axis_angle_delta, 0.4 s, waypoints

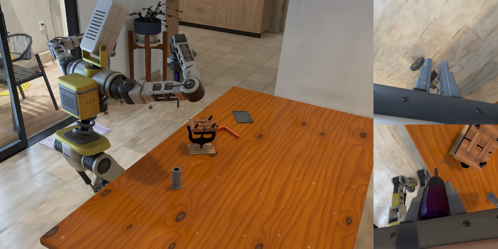R 301 -289 325, 1 0 -100, -5 -100 -1, 32. L 419 400 207, 0 0 -100, 62 -78 0, 15. Base. Camera -969 -1368 993, 69 55 -47, 64 -77 3

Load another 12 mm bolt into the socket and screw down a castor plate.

right position: 0.0 0.0 0.1; rotation: -0.07 0.08 0.99 0.6; gripper: 2.2
left position: 0.0 0.0 0.0; rotation: -0.02 0.35 0.94 0.7
base: 12.1 0.0 0.1
